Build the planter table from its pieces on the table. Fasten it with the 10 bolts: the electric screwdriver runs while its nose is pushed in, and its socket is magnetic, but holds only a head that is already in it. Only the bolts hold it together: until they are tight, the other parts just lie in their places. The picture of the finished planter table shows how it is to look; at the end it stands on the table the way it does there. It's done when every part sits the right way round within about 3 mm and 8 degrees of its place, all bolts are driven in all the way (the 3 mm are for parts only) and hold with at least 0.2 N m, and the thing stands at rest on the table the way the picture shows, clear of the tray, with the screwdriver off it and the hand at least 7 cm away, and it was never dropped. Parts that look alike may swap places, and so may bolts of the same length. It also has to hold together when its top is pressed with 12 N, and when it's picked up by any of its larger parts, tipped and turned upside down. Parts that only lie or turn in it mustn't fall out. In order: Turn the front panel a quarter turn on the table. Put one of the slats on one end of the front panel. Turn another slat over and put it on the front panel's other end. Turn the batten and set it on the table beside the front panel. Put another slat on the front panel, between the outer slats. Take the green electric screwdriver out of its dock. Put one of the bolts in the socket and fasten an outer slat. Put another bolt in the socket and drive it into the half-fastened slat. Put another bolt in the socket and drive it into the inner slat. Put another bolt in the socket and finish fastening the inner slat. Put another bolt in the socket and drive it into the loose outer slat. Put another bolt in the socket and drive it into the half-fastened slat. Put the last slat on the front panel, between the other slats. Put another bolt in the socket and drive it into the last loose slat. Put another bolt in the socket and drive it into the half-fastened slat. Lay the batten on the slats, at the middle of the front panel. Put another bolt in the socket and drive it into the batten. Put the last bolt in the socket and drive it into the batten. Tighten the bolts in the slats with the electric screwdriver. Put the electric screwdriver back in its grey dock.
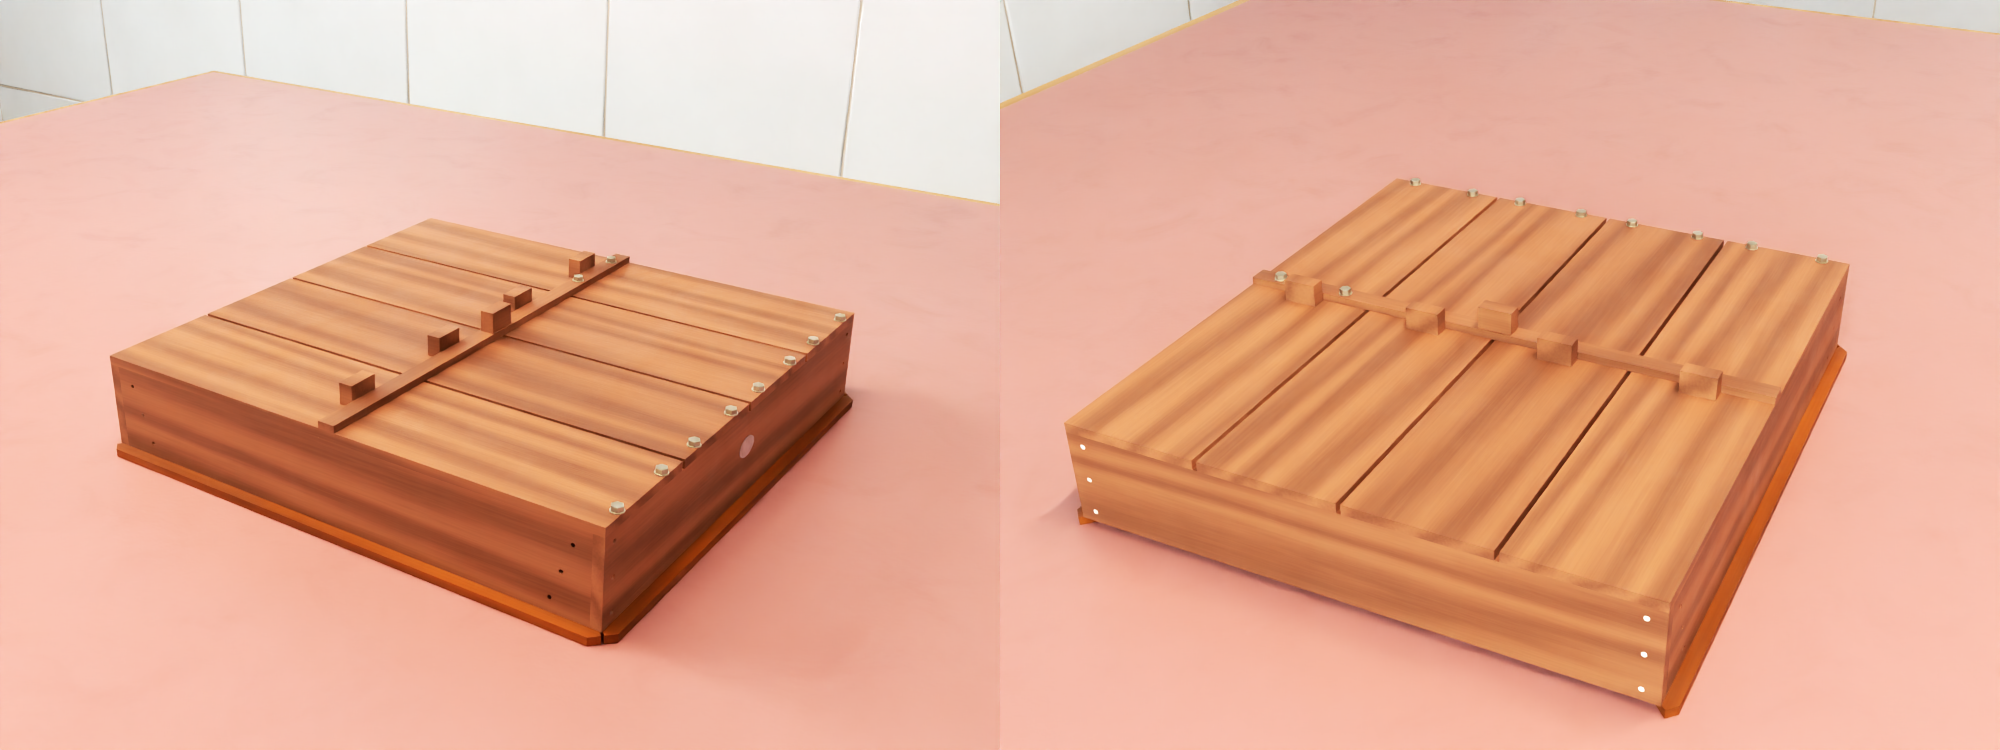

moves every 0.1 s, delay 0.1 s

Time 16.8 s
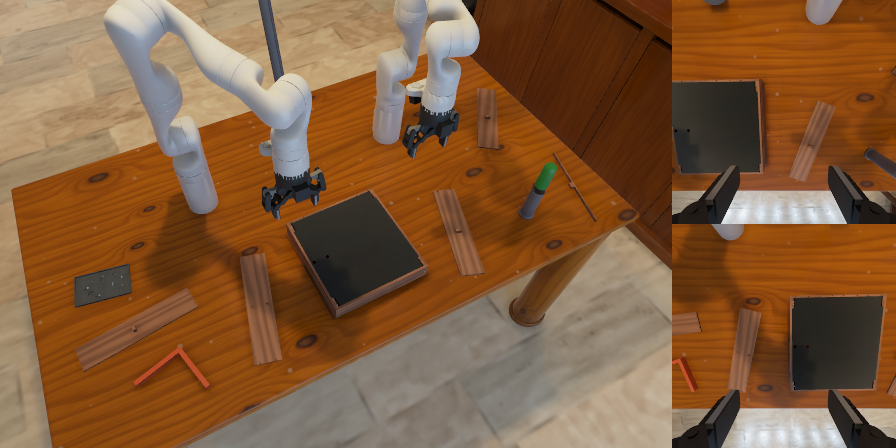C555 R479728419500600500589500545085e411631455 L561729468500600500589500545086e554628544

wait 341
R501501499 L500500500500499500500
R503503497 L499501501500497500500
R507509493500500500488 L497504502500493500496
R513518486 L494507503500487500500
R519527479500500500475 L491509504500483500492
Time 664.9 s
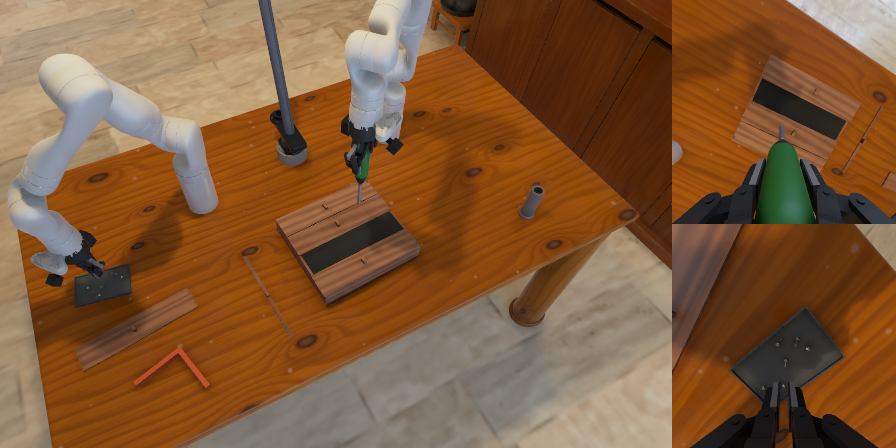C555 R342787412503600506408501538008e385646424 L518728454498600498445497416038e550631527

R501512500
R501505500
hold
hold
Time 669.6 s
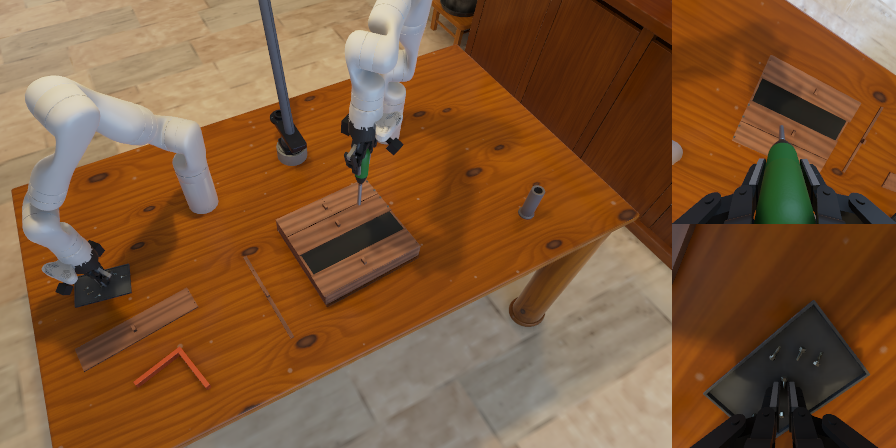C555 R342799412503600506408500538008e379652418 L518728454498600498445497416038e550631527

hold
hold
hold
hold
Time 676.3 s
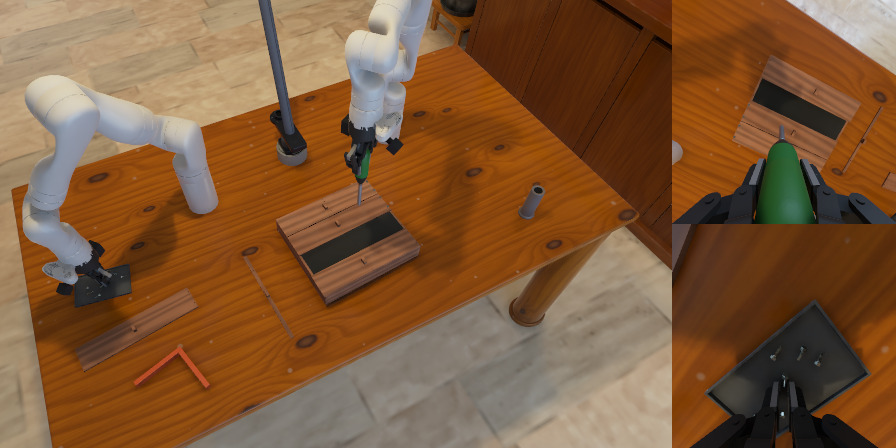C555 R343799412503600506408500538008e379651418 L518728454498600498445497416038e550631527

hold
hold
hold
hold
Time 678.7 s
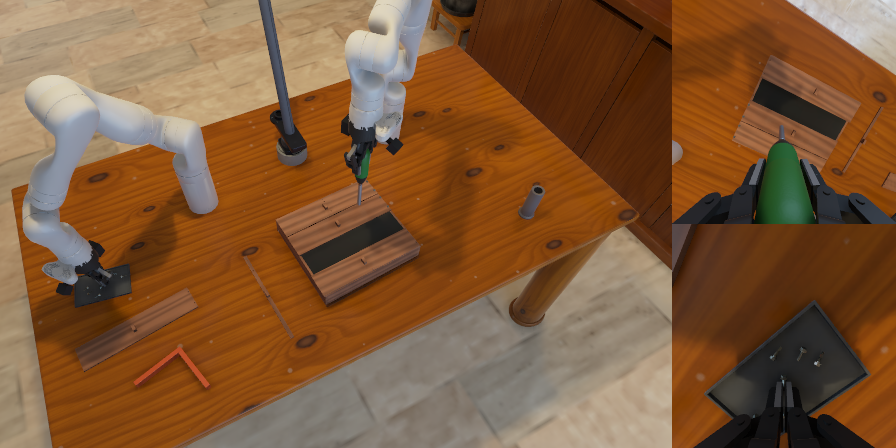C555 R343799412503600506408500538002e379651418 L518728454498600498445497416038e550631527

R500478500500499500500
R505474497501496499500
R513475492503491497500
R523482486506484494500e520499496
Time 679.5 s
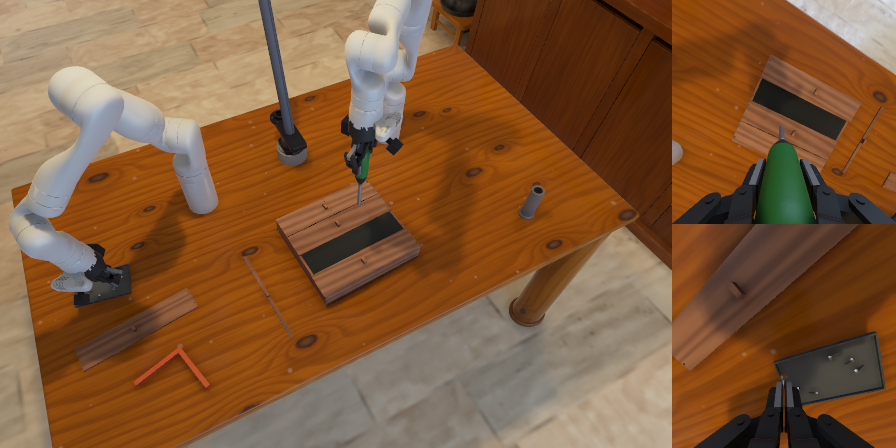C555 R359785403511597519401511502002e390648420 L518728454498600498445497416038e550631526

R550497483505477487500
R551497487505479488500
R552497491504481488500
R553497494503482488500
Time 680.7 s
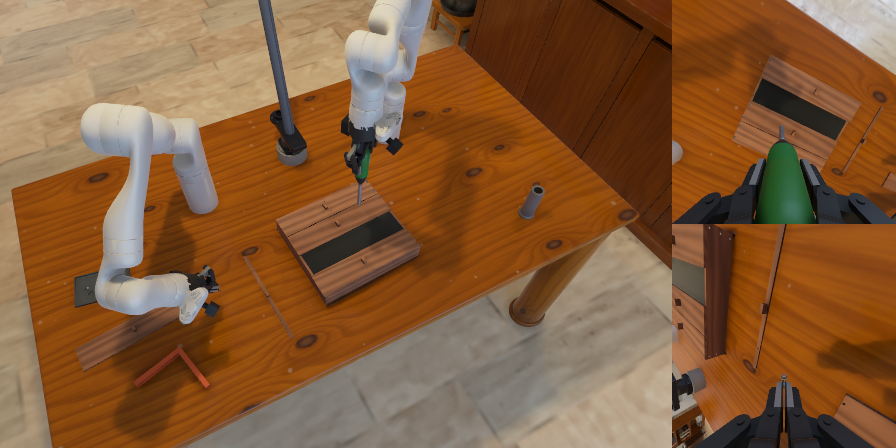C555 R426781399531581550450559436002e404656410 L518728454498600498445497416038e550631527

R548496520501485485500
R546495524500486484500
R545495529500485482500
R542495531499485480500
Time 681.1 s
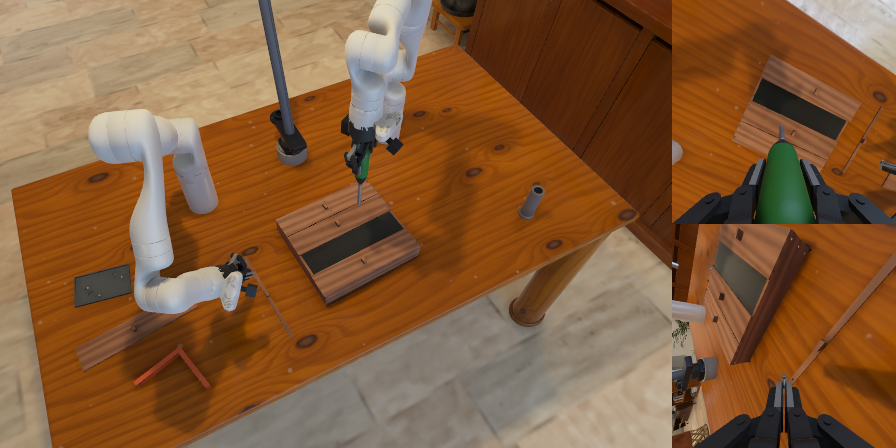C555 R447779408537573558481567428002e407659408 L518728454498600498445497416038e550631527

R540495532499484479500
R538494533499484477500
R537495535499484475500e499514488
R538495533498485474500
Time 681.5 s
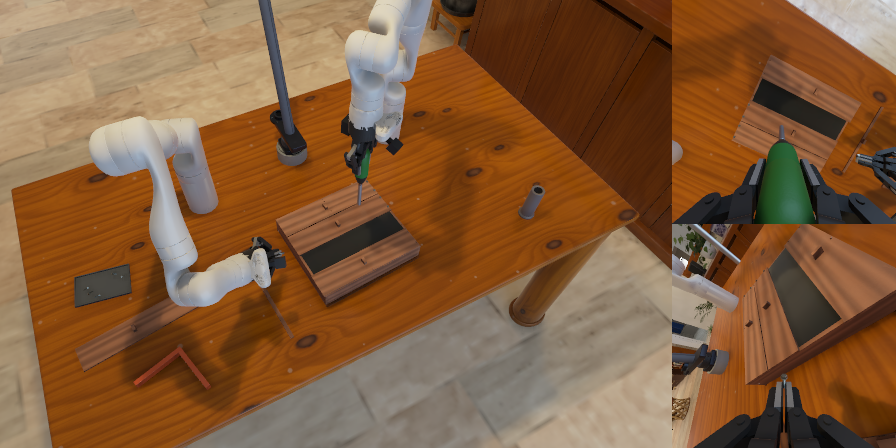C555 R464777422543561567521565427002e407662405 L518728454498600498445497416038e550631527

R539495529497485473500
R542495522497486472500
R547496514497488472500
R550496510497489473500
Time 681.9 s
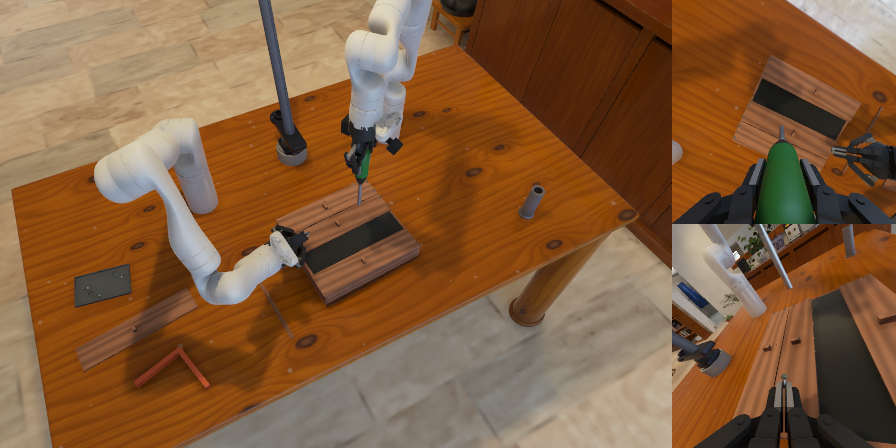C555 R483775433548545575560545434002e407671398 L518728454498600498445497416038e550631527

R552495509497490474500
R550495509496492475500
R547496510496494476500e518535487
R540497514498496482500
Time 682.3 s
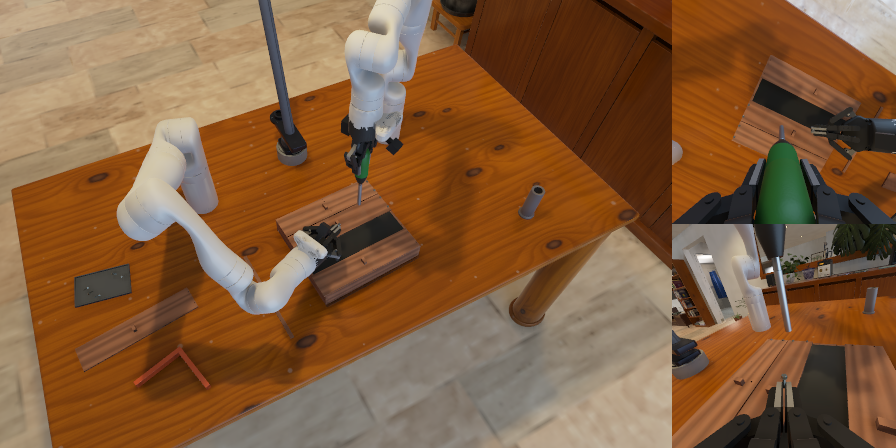C555 R505773438551530580581514443002e413688389 L518728454498600498445497416038e550631527

R532498519499498489500
R522500521499500494500
R515501520
R509501514
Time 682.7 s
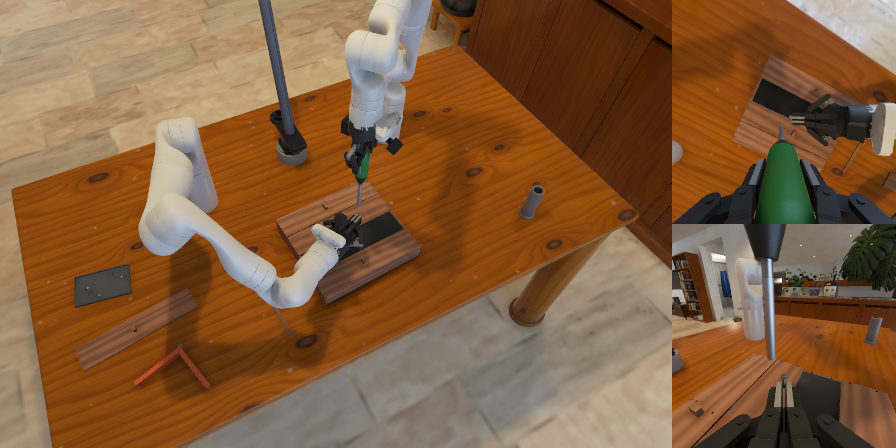C555 R517773445552524582584500446002e421697386 L518728454498600498445497416038e550631527

R504500509
R501500503
hold
R500500500
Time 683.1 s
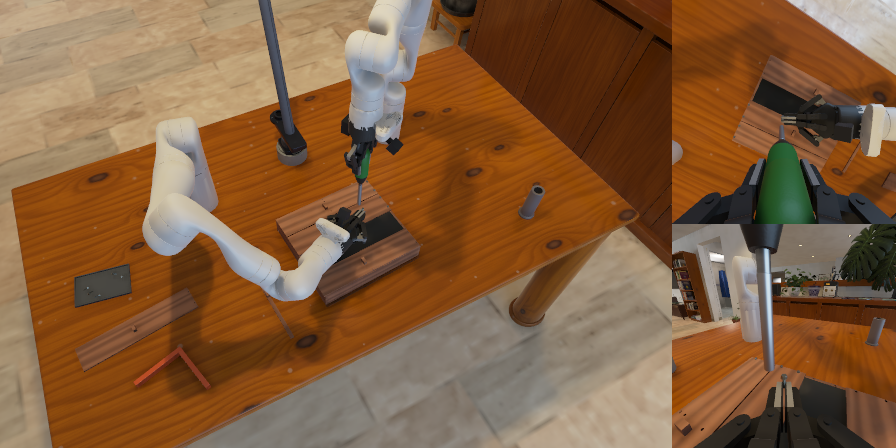C555 R519773449553524581584500446002e422697387 L518728454498600498445497416038e550631526

hold
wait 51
L502500499
L503500497
L505501495
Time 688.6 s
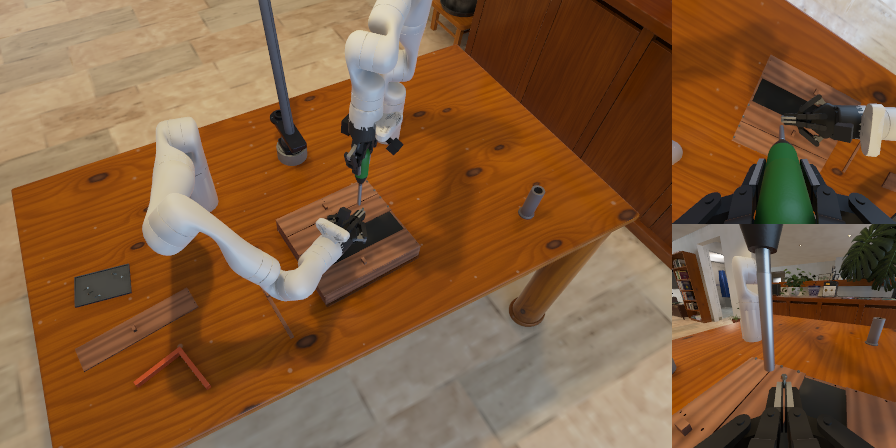C555 R519773449553524581584500446002e422697387 L518728454498600498445497416038e550631526

L506501495
L505501496
L503500497
L501501499
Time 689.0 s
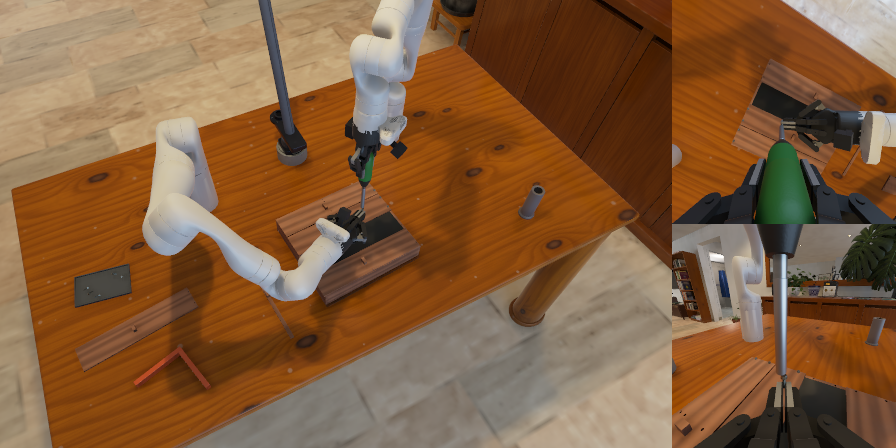C555 R519773449553524581584500446002e422697387 L520729452498600498445497416038e550632525

L501502501
L500503501
L500501501500506500500e506501498
L500500501500519500500e515503493
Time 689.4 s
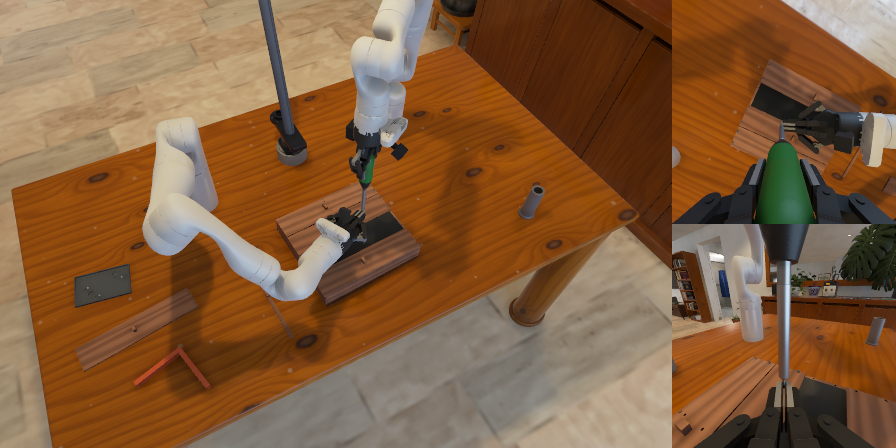C555 R519773449553524581584500446002e423697387 L520730452498600497445497416038e550632525

L501500501500529500500e523505490
L501500500500534500500e527507487
L501499500501535500500e530510484
L501499500501536500500e533514480
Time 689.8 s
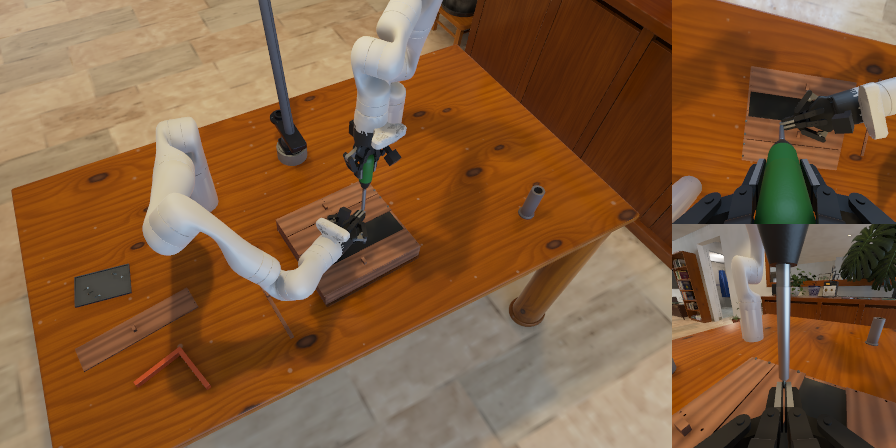C555 R519773449553524581584500446001e423697387 L520730452497600498418497443038e559634522

L501499501501536500500e536518477
L501500501501537500500e537523473
L501500500501537500500e538529467
L501500500501529500500e529526471
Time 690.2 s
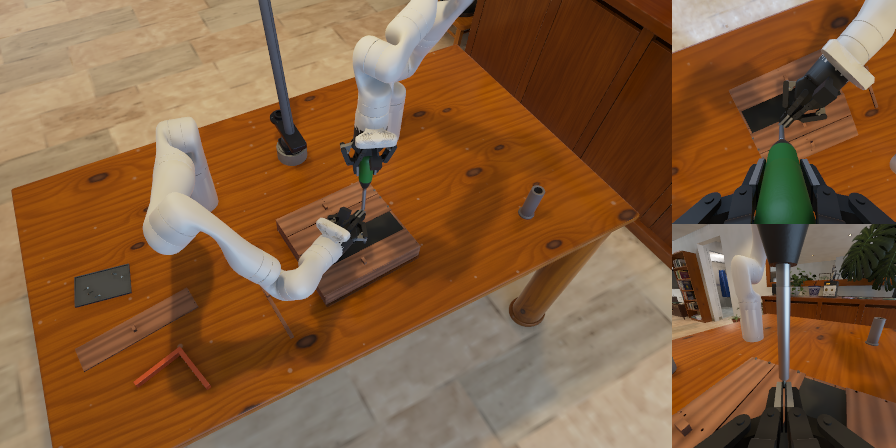C555 R519773449553524581584500446002e423696387 L521730452497600500400497495038e574641512

L500500500501513500500
L499500500501494500500e494496503
L499500500501477499500e476480520
L499499501500466499500e464472530
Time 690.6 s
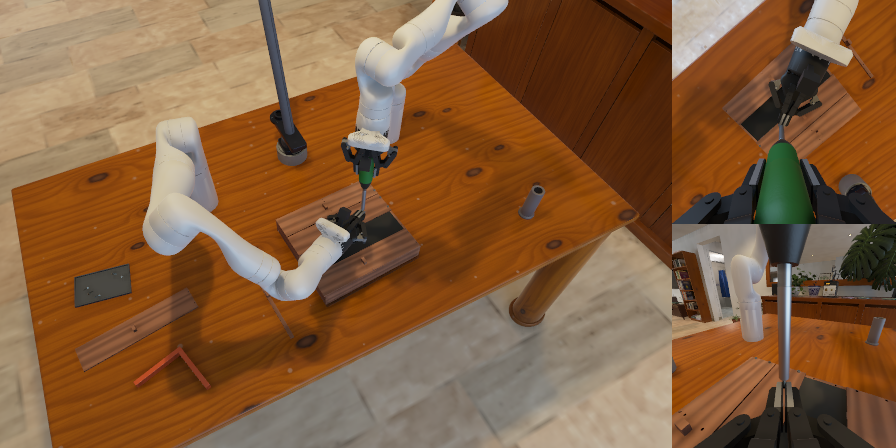C555 R519773449553524581584500446002e423697387 L521730452496600501401496516038e580646506

L499499501500462499500e461474530
L499499501500462499500e462479525
L499499501500463499500e464485520
L499499501500464499500e467488517
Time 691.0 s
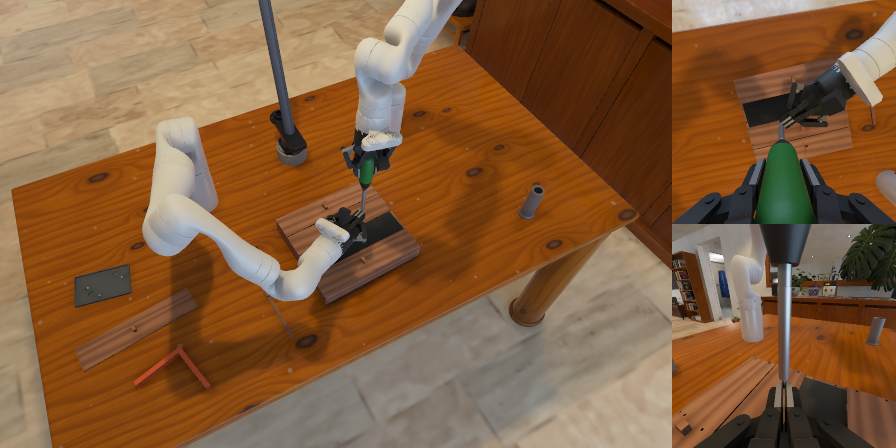C555 R519773449553524581584500445001e422697387 L521730452496600500407496464038e566636517

L499499500500465499500e470492513
R500499499 L499499499500466499500e473494510
L499499500500477499500
L499499500500491500500
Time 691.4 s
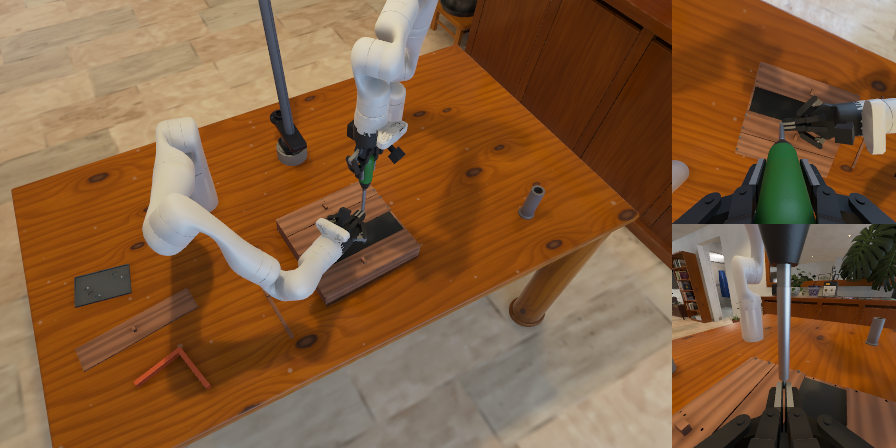C555 R519773449553524581584500445001e423697387 L520730452498600498438497421038e553632524

L500500500
hold
hold
hold
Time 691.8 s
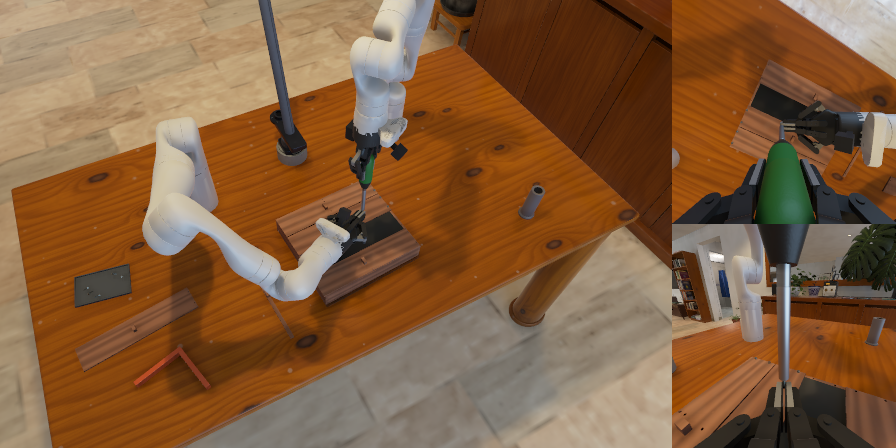C555 R519773449553524581584500446002e423697387 L520730452498600497445496417038e552632525

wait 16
L500499500
L500499501500508500500
L500499501500522500500e513503494
L500500501501532500500e524506488
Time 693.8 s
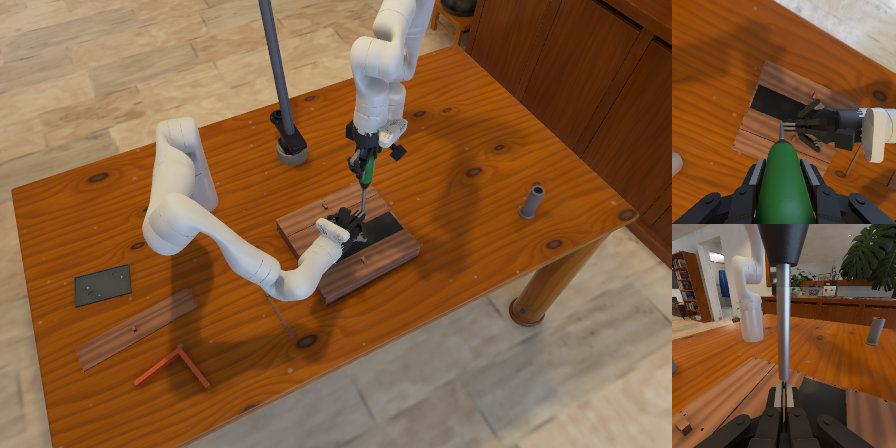C555 R519773449553524581584500446002e423697387 L520730452498600497437496422038e552632524

L501500500501535500500e529509484
L501500501501535500500e532511483
L501500501501536500500e534515480
L501500500501537501500e537519475
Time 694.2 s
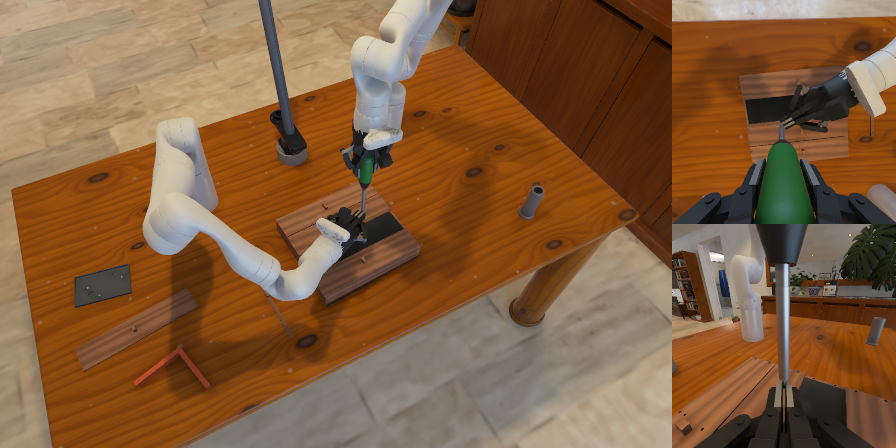C555 R519773449553524581584500446001e423697387 L520730452498600498406497465038e563635519

L501500500501537501500e539525470
L501500500501536500500e537530466
L500500500501524500500e524523475
hold
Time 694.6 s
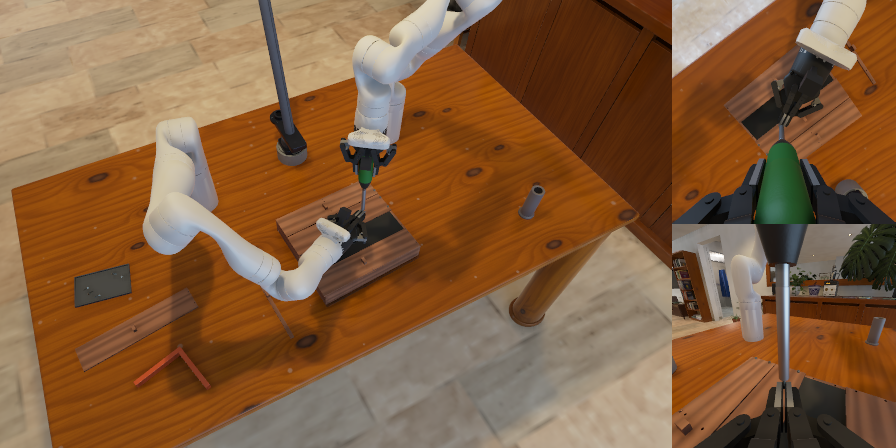C555 R519773449553525581584500446001e423696387 L521730452497600500402497518038e579645507

L499500500501489500500e489491508
L499500501500472499500e472475525
L499500501500464499500e463472531
L499500500500462500500e461476528
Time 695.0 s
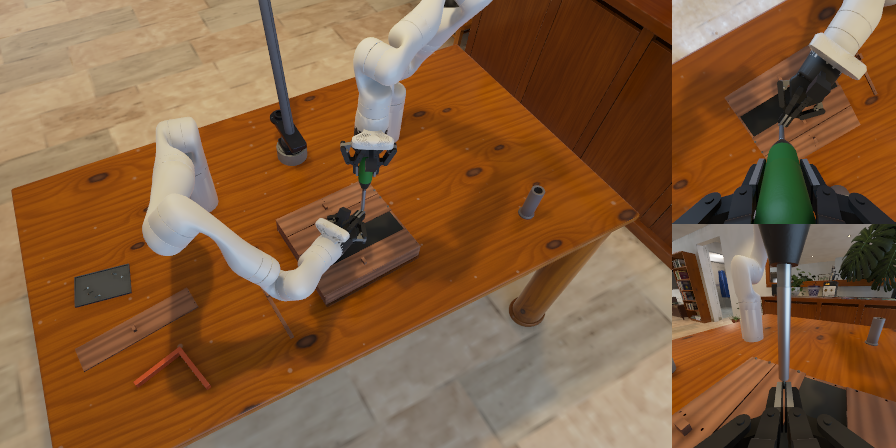C555 R519773449553524581584500445001e422697387 L521730452497600500400497494038e576643509

L499499500500462499500e462481523
L499499500500463499500e464486519
L499500500500465499500e468489517
L500500500500466500500e472492513
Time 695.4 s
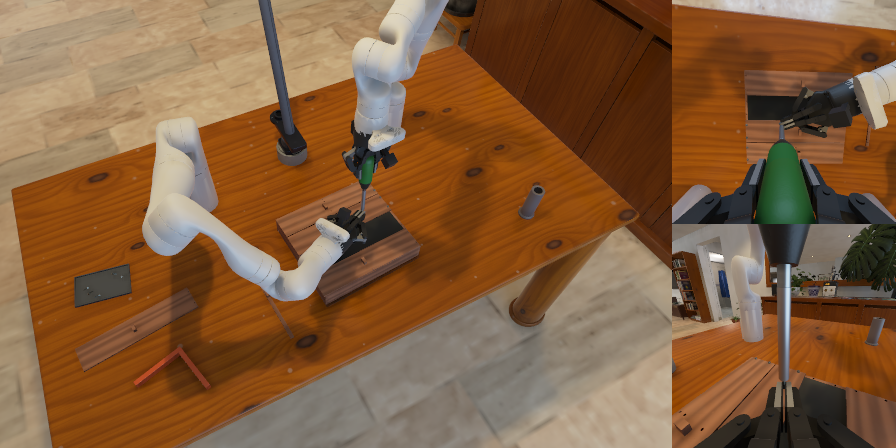C555 R519773449553524581584500445002e422697387 L520730452497600499419497442038e561635520

L499500500500468499500e475494511
L500500500500480499500
hold
hold
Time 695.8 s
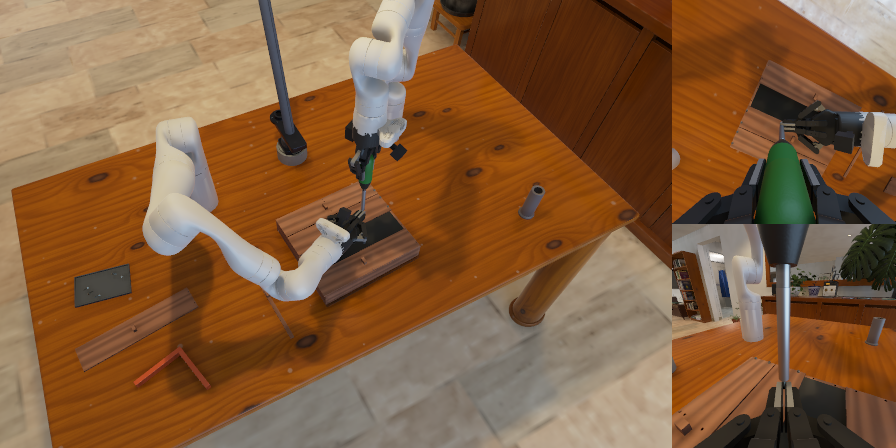C555 R519773449553524581584500446002e423697387 L520730451498600497445497416038e551632524

hold
hold
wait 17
L500500501
L500499501500507500500
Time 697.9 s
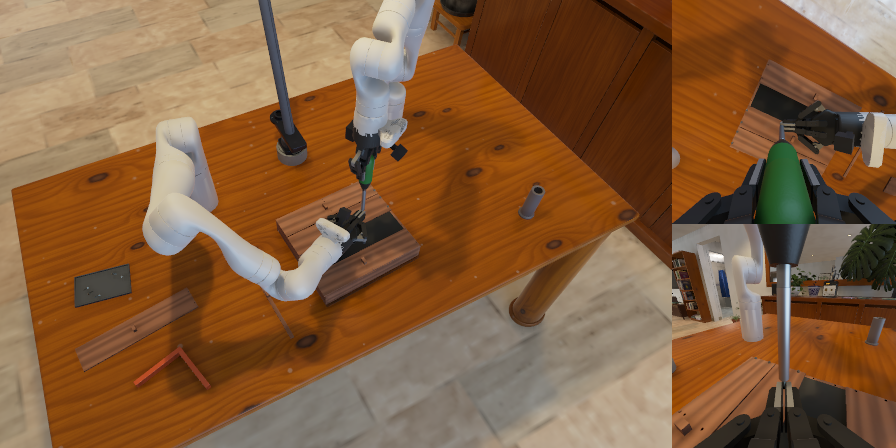C555 R519773449553524581584500445002e423697387 L520730451498600498445497417038e551632524

L500499501500521500500e514503494
L500500501501531500500e524506488
L500500501501534500500e528508485
L501500501501535500500e532511483
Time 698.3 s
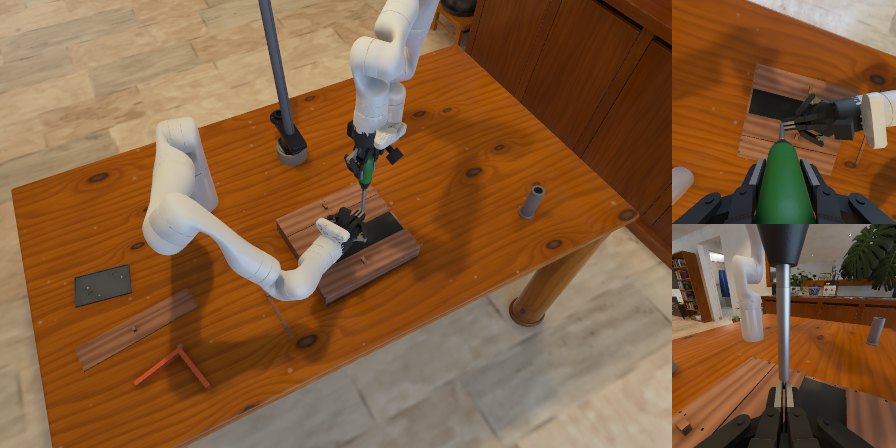C555 R519773449553524581584500446001e423697387 L520730452498600498424497435038e556633522

L501500501501536500500e535515479
L501500500501537500500e537519475
L501501500501537500500e538524471
L501501500501537500500e537530466
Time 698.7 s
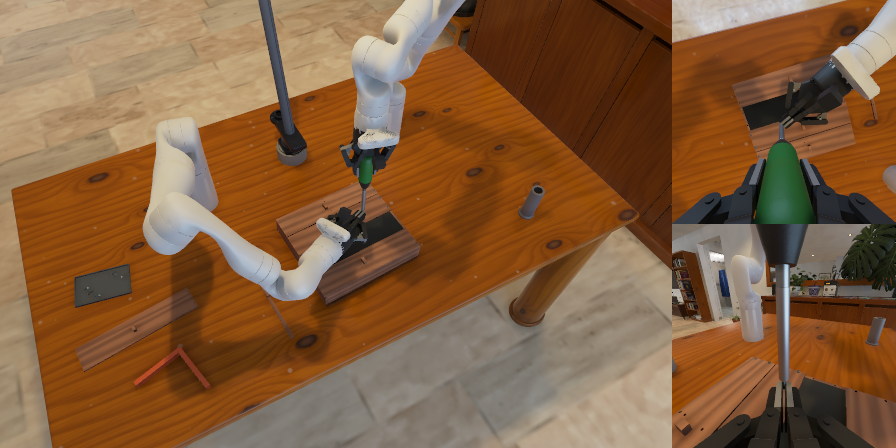C555 R519773449553525581584500446002e423696387 L520730452497600499401497484038e571639514

L501500500501526500500e526524474
hold
L500501500501490500500e491493507
L499501501501473500500e473477523
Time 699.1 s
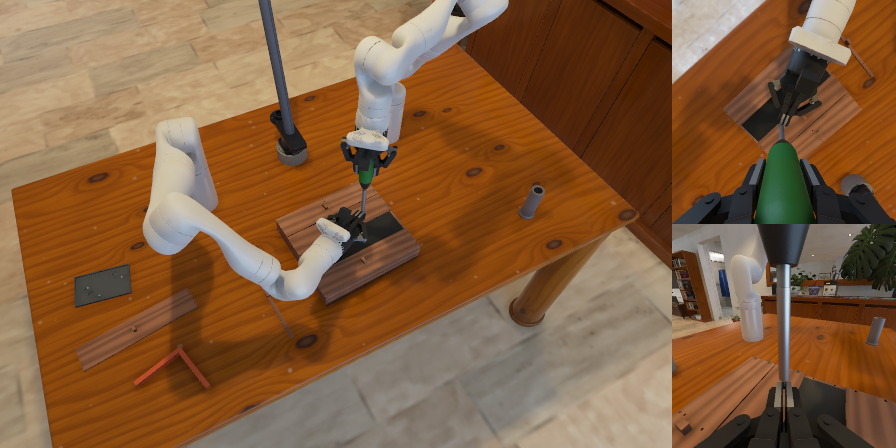C555 R519773449553525581584500446002e423696387 L521730452497600501402497521038e582648505

L499500501500464499500e462472530
L499499501500463499500e460475528
L499499501500463499500e461480524
L499500501500463499500e464485519
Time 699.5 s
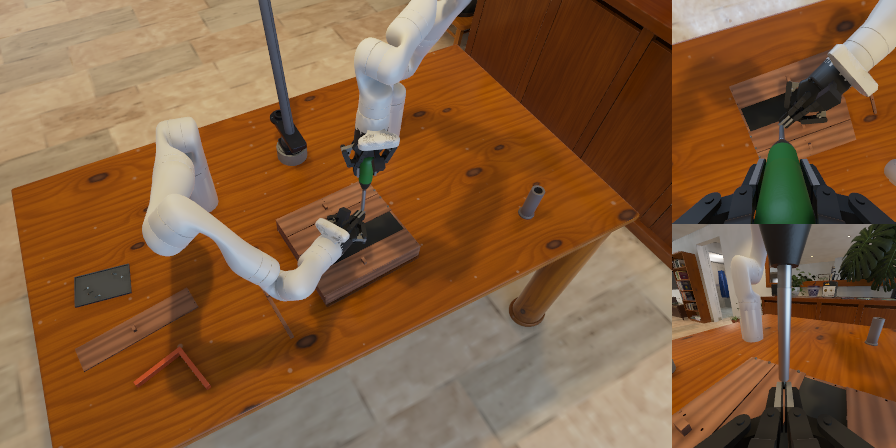C555 R519773449553524581584500445002e422697387 L521730452496600500403496475038e569638515

L499500501500464499500e467489516
L499500500500465499500e470492513
L499500500501467499500e474495509
L499500501500479499500
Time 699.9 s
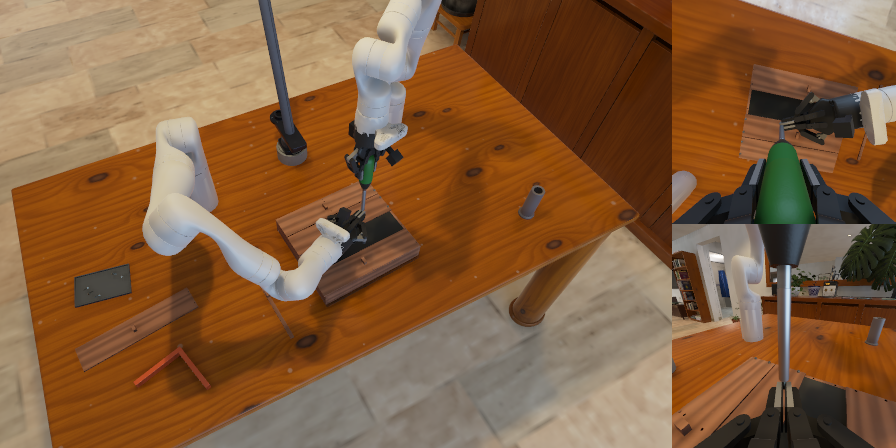C555 R519773449553524581584500445001e423697387 L520730452497600498430496428038e555633523

L500500501500492500500
hold
hold
hold
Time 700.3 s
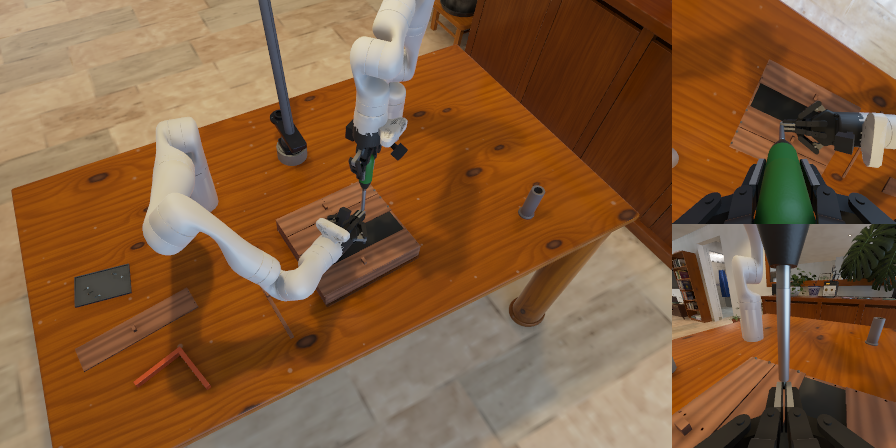C555 R519773449553524581584500446002e423697387 L520730452498600497445496416038e551632525

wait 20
R500500500500500500514
R500500500500500500503
hold
hold
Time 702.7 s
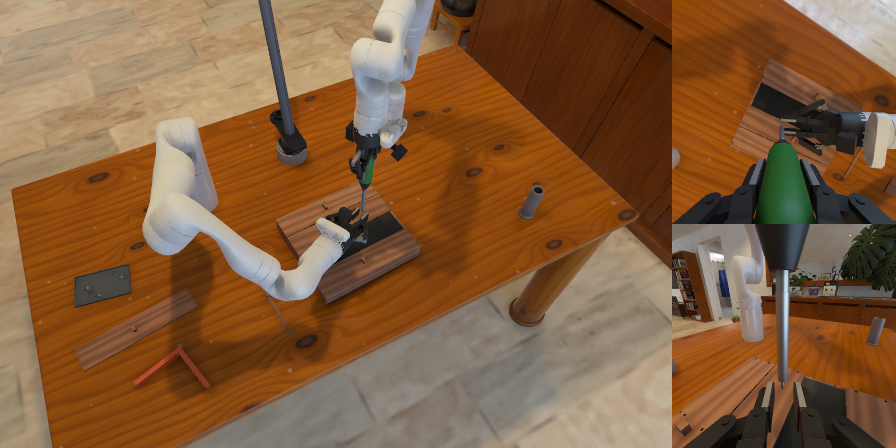C555 R519773449553524581584500446020e423697387 L520731452498600498445497416038e552632524

hold
L500497499
L500496499
L502493499
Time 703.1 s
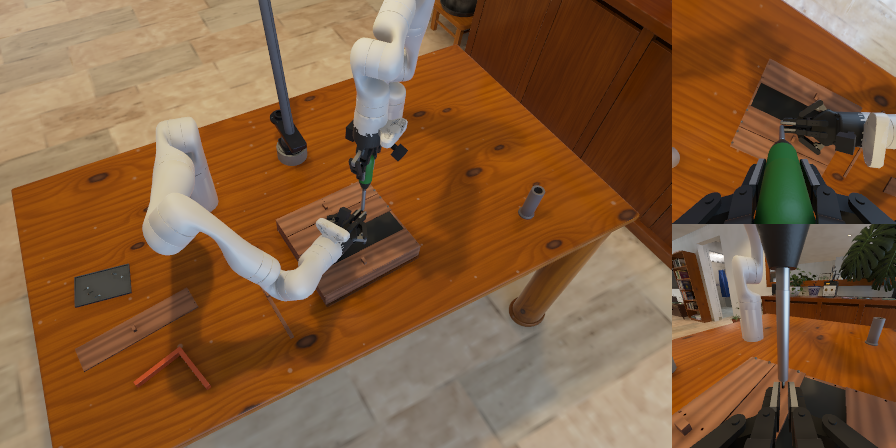C555 R519773449553524581584500446008e423697387 L520730452498600498445497416038e552632524

L506489499
R499500499 L517489498
R498500497 L529495496
R496501493 L539507495
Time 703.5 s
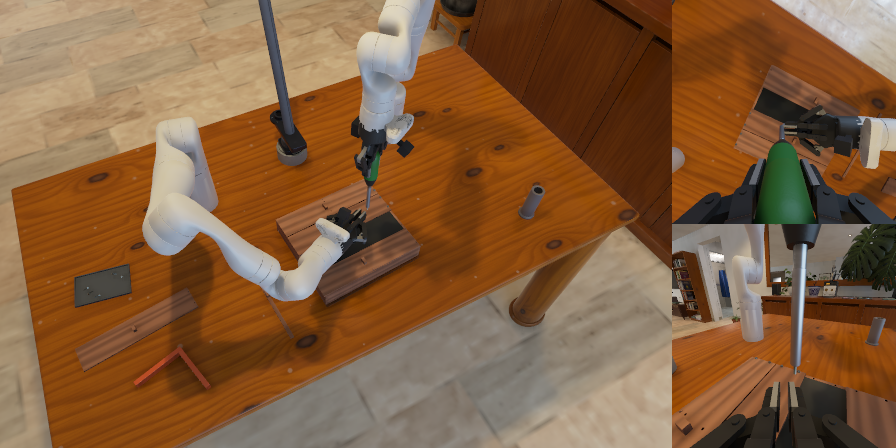C555 R519773449553524581584500446008e423697387 L525727451498600497445497416038e552632526

R494501488499501501506 L543518495
R495501481497504504500 L544526495
R499501475494508507514 L541529495
R504502471491512510500 L530528497
